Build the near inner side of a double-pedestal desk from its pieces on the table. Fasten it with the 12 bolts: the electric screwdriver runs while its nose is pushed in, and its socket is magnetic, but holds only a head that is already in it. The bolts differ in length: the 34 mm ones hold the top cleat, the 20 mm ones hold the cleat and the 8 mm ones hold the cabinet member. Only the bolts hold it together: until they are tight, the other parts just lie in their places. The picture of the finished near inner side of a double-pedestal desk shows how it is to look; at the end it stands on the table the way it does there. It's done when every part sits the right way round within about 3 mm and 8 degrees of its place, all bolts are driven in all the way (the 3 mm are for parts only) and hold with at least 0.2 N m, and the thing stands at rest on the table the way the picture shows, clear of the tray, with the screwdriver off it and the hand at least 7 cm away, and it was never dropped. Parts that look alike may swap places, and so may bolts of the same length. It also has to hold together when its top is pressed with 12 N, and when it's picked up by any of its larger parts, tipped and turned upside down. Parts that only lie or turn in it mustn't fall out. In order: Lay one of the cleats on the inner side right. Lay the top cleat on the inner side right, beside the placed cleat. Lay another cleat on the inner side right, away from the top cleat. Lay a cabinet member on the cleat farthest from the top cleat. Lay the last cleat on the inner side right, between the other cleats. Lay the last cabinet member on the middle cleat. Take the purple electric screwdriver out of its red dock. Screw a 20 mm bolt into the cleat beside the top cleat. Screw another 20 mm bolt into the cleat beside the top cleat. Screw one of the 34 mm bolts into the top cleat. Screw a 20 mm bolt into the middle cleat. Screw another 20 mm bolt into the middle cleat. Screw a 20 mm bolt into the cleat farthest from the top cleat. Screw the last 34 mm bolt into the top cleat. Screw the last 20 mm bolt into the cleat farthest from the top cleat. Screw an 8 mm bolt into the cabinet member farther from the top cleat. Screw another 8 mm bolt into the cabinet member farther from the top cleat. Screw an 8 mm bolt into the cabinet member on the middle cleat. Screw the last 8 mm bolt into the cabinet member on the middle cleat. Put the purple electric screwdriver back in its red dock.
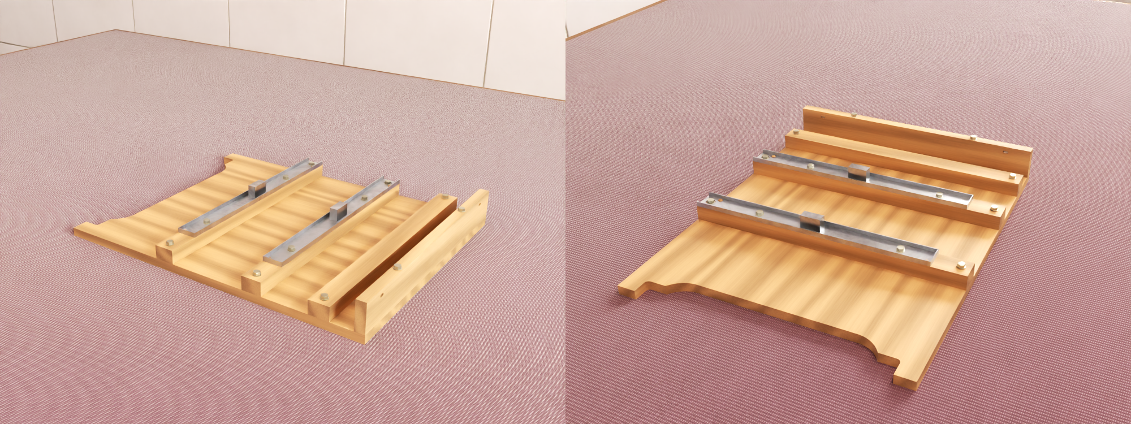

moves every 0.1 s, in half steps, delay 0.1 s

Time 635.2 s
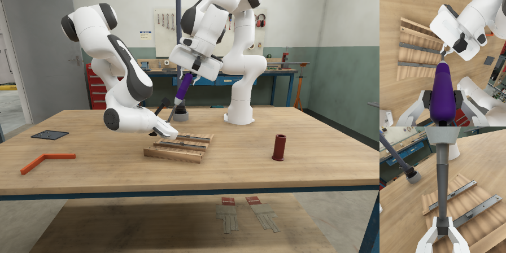C520 R480577470553533578571533438000e402476497 L501533470458591499410457497033e570443570

hold
hold
Re526490508
hold
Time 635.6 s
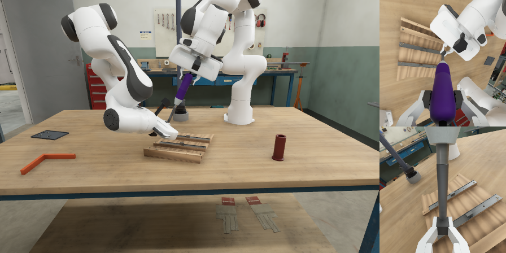C520 R480577470553532578571533438000e402476497 L500533470458591499409458497033e570443570

hold
hold
hold
hold
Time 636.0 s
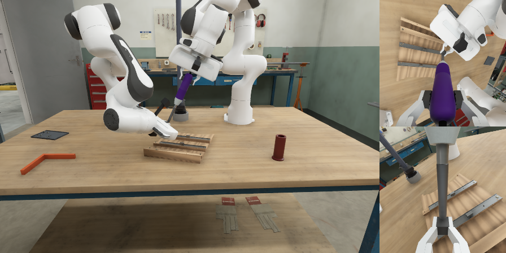C520 R480577470553533578571533438000e405475498 L501533470458591499409458497033e570443570

hold
hold
hold
hold
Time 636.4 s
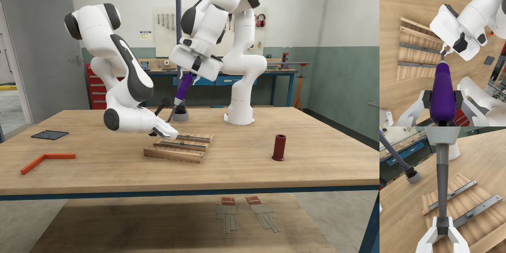C520 R481577470553533578571533438000e405475498 L501533470457591499410457497033e570443570

hold
hold
hold
hold
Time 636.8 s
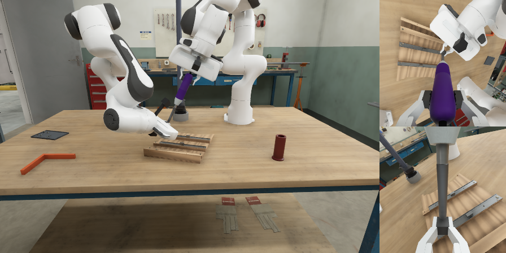C520 R480577470553533578571533438000e405475498 L501533470457591499410457497033e570443570

hold
hold
hold
hold
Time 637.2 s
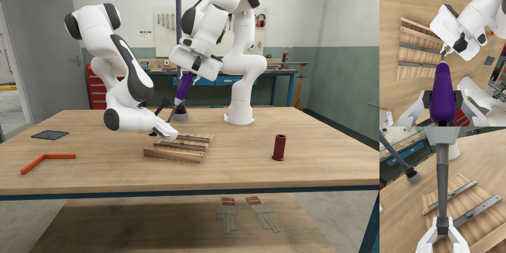C520 R480577470553533578571533438000e405475498 L501533470458591499410458497033e570443570

hold
hold
hold
hold
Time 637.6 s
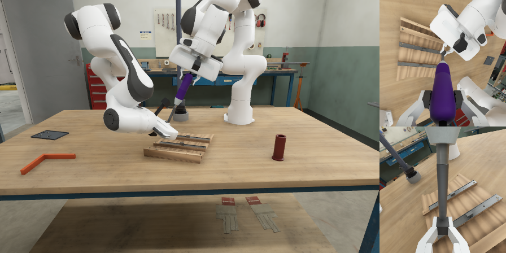C520 R480577470553533578571533438000e405475498 L501533470457590499410457497033e570443570

hold
hold
hold
hold
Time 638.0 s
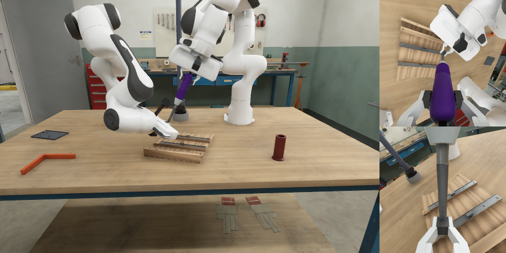C520 R480577470553533578571533438000e405475498 L501533470457590499410457496033e570443570

hold
hold
hold
hold
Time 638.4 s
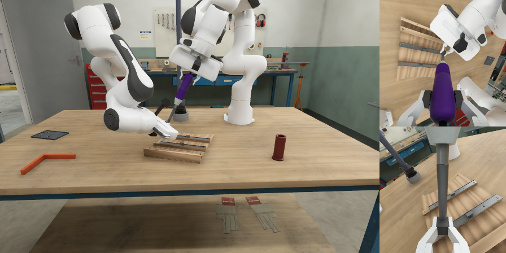C520 R480577470553533578571533438000e405475498 L501533470458591499409458497033e570443570

hold
hold
hold
hold
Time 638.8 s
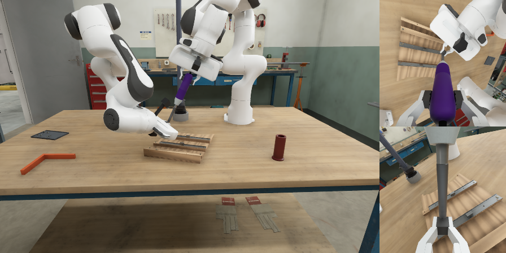C520 R480577470553533578571533438000e405475498 L501533470458591499409458497033e570443570

hold
hold
hold
hold
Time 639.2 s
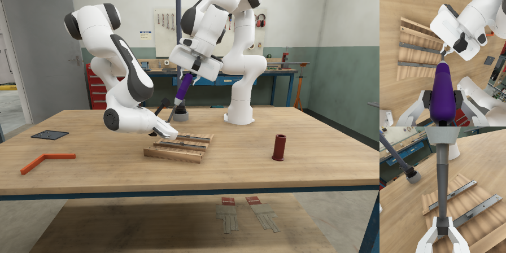C520 R480577470553533578571533438000e405475498 L501533470457591499410457497033e570443570

hold
hold
hold
hold
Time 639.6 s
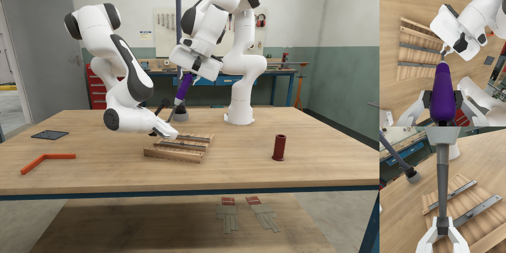C520 R480577470553533578571533438000e405475498 L501533470457590499410457497033e570443570

hold
L500500500
hold
hold
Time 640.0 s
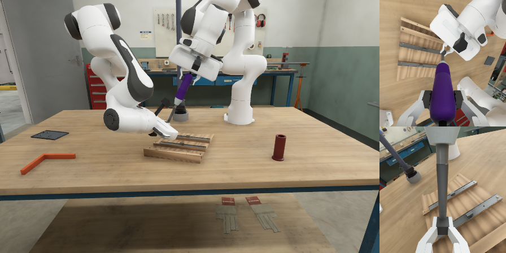C520 R480577470553532578571533438000e405475498 L501533470457590499410457497033e570443570

hold
hold
hold
hold
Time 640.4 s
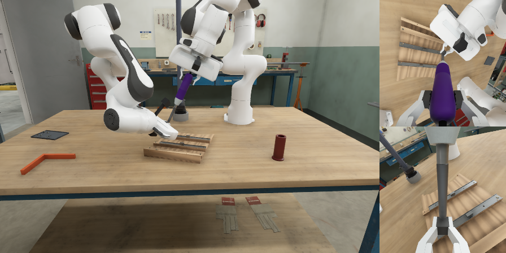C520 R481577470553533578572533438000e405475498 L501533470458591499409458497033e570443570

hold
hold
hold
hold
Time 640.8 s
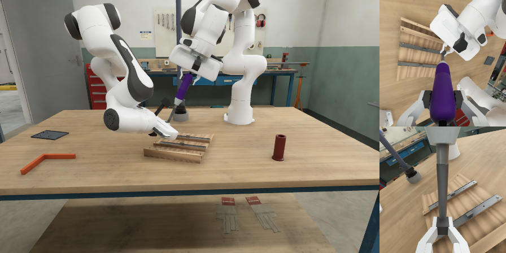C520 R480577470553533578571533438000e405475498 L501533470458591499410457497033e570443570

R500498500500500500514
R500500500500500500510
hold
hold
